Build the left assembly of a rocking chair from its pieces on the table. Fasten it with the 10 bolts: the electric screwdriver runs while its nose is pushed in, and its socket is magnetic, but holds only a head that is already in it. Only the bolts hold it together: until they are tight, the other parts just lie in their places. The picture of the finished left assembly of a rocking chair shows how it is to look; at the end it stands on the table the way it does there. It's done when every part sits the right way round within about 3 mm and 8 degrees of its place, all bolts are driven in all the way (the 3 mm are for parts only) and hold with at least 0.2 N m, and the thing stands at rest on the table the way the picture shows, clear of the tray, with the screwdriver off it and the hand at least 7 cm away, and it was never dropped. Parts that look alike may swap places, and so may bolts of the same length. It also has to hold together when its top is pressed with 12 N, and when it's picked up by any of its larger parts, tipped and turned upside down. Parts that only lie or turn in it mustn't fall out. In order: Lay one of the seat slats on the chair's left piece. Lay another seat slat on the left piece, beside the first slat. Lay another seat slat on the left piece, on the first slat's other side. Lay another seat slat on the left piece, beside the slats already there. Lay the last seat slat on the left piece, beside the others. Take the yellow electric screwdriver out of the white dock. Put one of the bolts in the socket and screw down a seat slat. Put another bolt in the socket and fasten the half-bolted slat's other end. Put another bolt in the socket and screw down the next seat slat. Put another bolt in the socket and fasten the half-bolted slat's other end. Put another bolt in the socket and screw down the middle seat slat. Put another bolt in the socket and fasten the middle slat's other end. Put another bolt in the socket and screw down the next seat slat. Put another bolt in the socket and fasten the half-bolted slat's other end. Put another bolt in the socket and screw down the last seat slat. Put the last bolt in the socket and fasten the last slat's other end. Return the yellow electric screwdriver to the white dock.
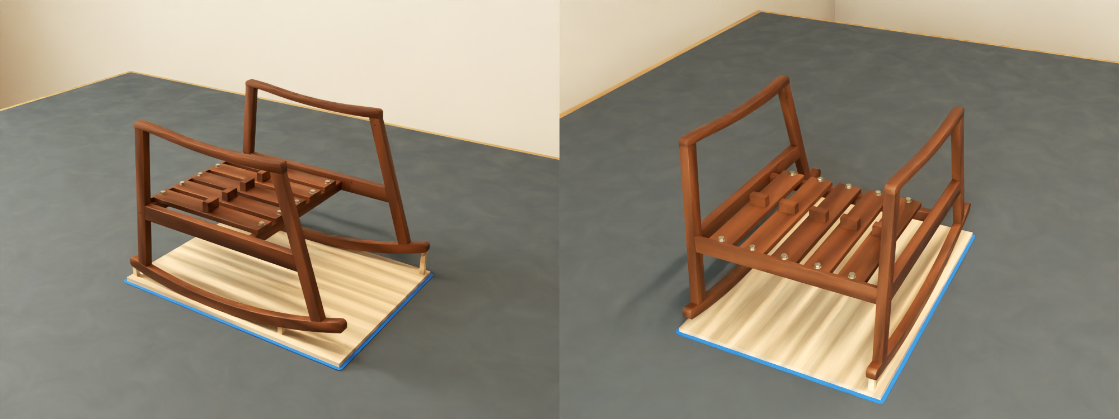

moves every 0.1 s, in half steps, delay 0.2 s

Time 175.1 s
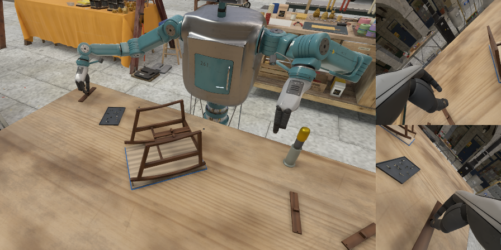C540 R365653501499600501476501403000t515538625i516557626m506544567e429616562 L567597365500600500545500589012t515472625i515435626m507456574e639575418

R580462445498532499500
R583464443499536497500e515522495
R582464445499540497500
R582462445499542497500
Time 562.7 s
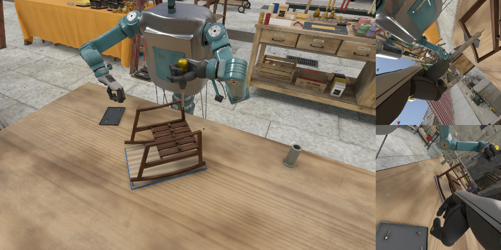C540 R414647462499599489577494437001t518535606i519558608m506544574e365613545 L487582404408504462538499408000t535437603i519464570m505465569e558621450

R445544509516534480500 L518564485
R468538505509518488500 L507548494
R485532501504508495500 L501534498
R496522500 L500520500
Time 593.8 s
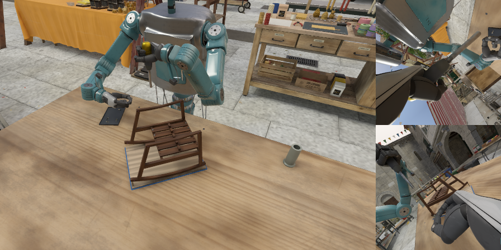C540 R440635455596510527528499404000t518541606i519553607m507545566e385634536 L447575441401503487513501401000t536437603i520464570m505465569e529626450

R549468488510506467500 L467506532
R554462488509506471500 L477510521
R555460491507504475500 L486512514
R538462495504502484500 L495512507
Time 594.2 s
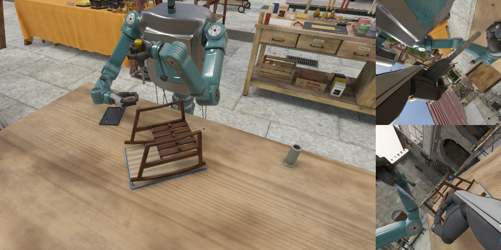C540 R450628452596486524524500403000t518541606i519553607m507545566e392639536 L440576447401503487513501401000t536437603i520464570m505465569e525628452

R518468498 L499510504
R503476499501502498500 L500508500i501490486m500489489
R500486500 L500506500
R499494502
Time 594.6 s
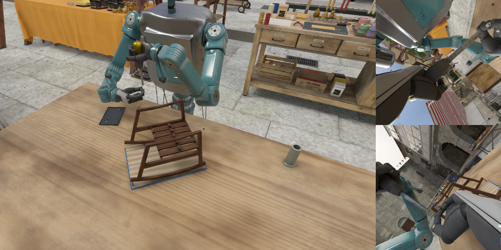C540 R455620451595479522523500403000t518541606i519553607m507545566e394640535 L439578448401503487513501401000t536437603i520464570m505465569e525629453

hold
hold
R500500500
Li502490486
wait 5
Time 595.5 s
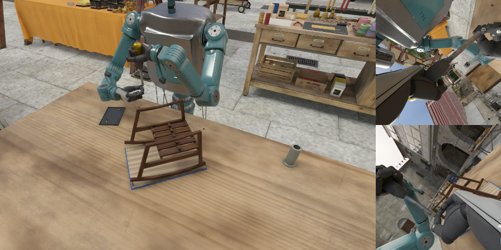C540 R455620452595479522522500403000t518541606i519553607m507545566e394640536 L439579448401503487513501401000t535437603i520464570m505465569e525629454

hold
hold
hold
hold
Li503490486
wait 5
Li502490486m501488490
hold
hold
hold
hold
Ri501497499
Lm500488489
hold
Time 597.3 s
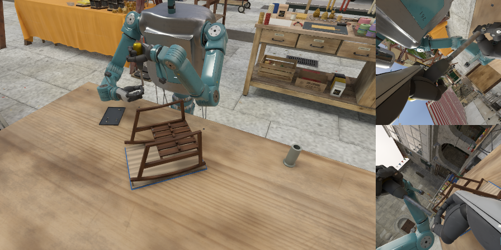C540 R455620452595479522522500402000t518541606i519553607m507545566e394640536 L439579448401503487513501401000t536437603i520464570m506465569e525629454

Li501490486
hold
hold
R500498500 Lm500488490
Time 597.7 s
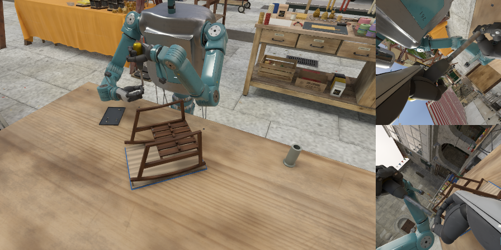C540 R455620452595479522522500402000t518541606i520553608m507545566e394640536 L439579448401503487513501401000t535437603i519464570m506465569e525629454

R498496499498504499500
R498494499497506501500
R499496502497506501500
R499494502496506500500
R500494500496506499500
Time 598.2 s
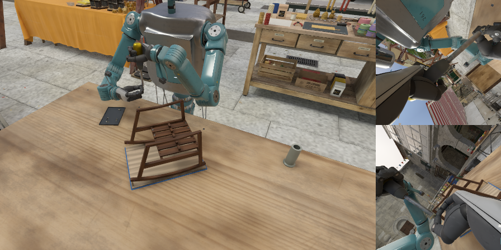C540 R455619451596479519520499402000t518541606i520553608m507545566e394641537 L439579448401503487513501401000t535437603i519464570m506465569e525629454

R499494502498506499500 Lm500489489
R499496502500506500500
R499498502500506500500e491498507
R499498502500504500500 Li502490486
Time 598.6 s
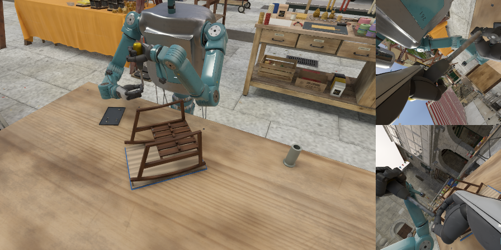C540 R455618452597479515515497401000t518541606i520553608m507545566e394641539 L439579448401503487513501401000t535437603i519464570m505465569e525629454

R498498499500504500500
R501500498500504500500
R501500498500504500500
R502500501500506500500
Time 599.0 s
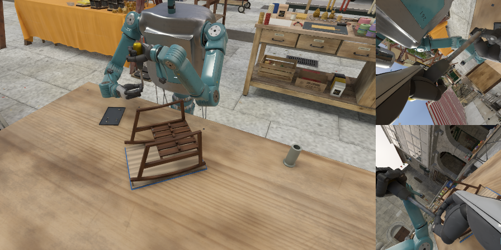C540 R455617451597479512512497401000t518541606i520553608m507545566e393641540 L439579448401503487513501401000t535437603i520464570m505465569e525629454

R502498501500506500500
R501498503500504500500
R501498503500504500500
R500498504500504500500
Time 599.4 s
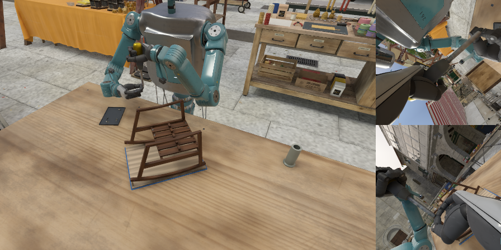C540 R455617451598480509508497400000t518540606i520553608m507545566e392642541 L439579448401503487513501401000t535437603i520464570m505465569e525629454

R499498504500504500500
R497498501500506500500
R498498499 Li503490486
R499498497500504500500
